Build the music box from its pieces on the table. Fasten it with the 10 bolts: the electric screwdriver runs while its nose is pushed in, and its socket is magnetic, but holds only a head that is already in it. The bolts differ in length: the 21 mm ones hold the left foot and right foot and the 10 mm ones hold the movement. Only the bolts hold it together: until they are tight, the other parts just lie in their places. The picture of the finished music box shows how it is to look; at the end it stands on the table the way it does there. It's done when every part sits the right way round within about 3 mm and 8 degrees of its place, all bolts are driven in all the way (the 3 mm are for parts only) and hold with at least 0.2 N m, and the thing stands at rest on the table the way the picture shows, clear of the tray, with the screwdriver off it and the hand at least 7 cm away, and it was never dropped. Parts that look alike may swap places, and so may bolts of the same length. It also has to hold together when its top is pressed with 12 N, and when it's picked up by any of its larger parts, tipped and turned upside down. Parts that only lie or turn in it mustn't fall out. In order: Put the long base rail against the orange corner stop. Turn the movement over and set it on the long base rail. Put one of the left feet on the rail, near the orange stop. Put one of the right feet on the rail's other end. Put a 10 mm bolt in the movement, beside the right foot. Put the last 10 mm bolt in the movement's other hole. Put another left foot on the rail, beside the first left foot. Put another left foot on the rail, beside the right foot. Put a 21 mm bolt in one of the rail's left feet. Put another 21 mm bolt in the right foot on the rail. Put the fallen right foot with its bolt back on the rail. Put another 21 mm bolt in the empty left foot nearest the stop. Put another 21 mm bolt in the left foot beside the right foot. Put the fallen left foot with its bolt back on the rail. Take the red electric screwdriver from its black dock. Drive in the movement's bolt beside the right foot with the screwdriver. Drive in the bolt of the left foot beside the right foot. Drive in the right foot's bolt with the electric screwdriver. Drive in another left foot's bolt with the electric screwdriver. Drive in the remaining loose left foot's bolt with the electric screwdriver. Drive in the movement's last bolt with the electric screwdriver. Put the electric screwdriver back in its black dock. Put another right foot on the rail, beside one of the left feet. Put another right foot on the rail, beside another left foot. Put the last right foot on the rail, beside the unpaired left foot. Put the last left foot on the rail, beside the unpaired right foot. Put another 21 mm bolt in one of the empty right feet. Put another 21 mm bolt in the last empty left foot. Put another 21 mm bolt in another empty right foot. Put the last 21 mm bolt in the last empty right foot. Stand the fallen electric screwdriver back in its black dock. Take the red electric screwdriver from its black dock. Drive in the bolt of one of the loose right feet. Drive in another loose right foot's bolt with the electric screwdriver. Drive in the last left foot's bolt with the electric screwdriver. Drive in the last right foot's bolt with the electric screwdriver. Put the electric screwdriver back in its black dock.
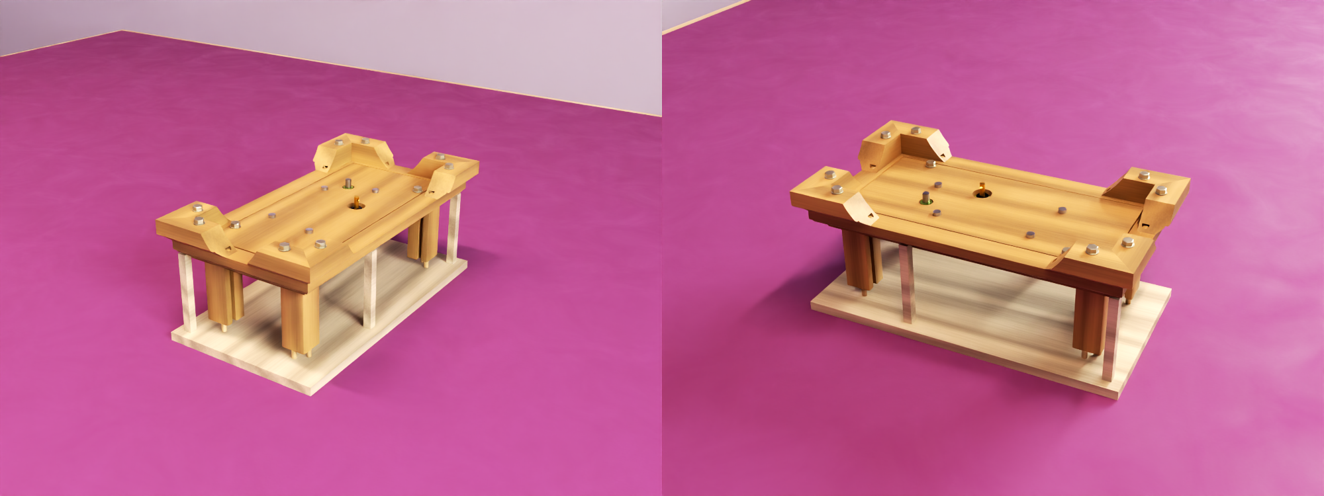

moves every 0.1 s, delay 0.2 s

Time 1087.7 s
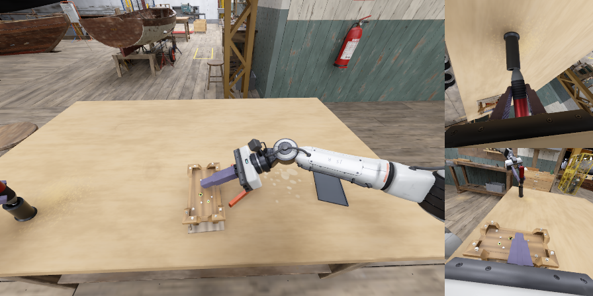C543 R486608322412546492491500600000e605564286 L356593305555557561441474577036e365533208

L489499503500489489500
L489499503499489489500
L490500503499489489500
L491501503499490488500
L492501503498491489500
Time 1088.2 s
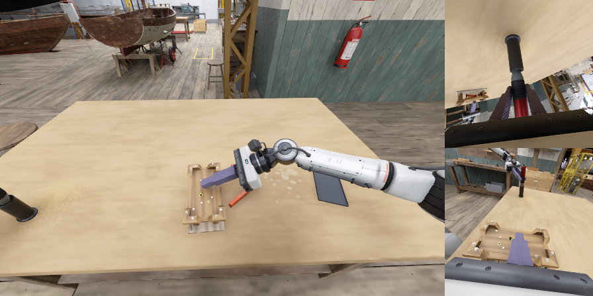C543 R487605322412546491490501600000e607560286 L350590306549546574422486561036e367532208

L495502503498492491500
L499502502499495493500
L503501501499498494500
hold
hold
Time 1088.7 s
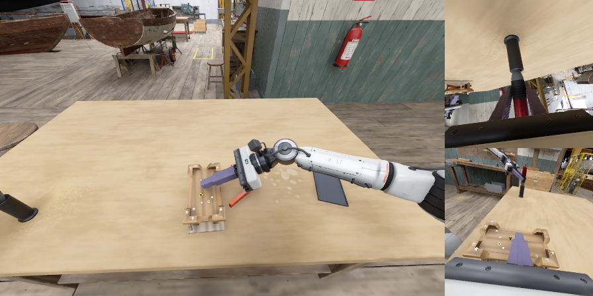C543 R488605322412546491490501600000e607560286 L345590307543541580413497549036e367532208

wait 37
L505501500
L503501500
L501501501
L500501501
L499500500500500499500
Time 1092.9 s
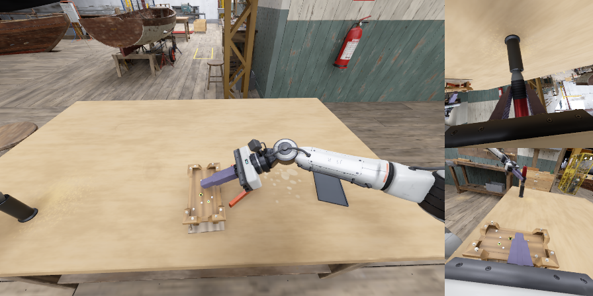C543 R487605322412546491490501600000e607560286 L344590307544541580413498549036e367532209

L499500500
L499501500
L500501500
hold
hold
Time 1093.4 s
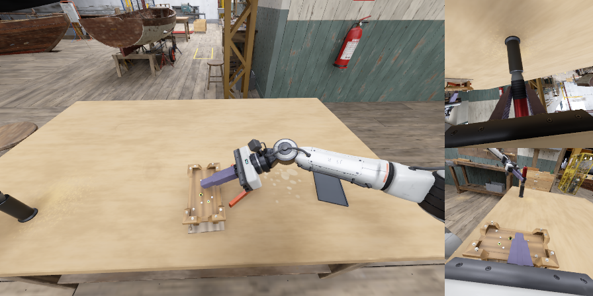C543 R487605322412546491490501600000e607560286 L344591308545540580413499549036e367533210

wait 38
L500500500
hold
L500500500500500500515
L500501500500500500514
hold
hold
hold
